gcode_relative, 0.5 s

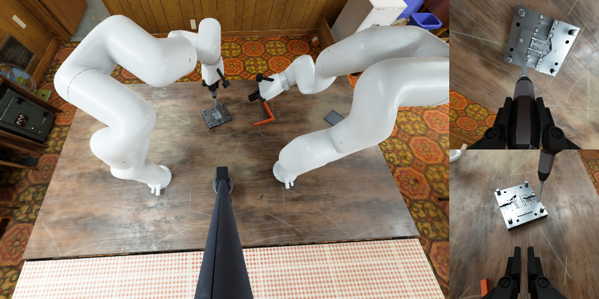R 431 -182 150, 0 77 -64, 100 0 0, 8. L 478 25 192, 4 2 -100, -64 77 -1, 29. Camera -104 -3 782, 36 -2 -93, -5 -100 0

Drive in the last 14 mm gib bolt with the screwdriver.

T1 G91 G1 X0.0 Y0.0 Z0.0 A0.0 B0.0 C0.0 S9.0
T2 G91 G1 X1.4 Y0.0 Z15.9 A0.2 B-0.4 C0.0 S0.2
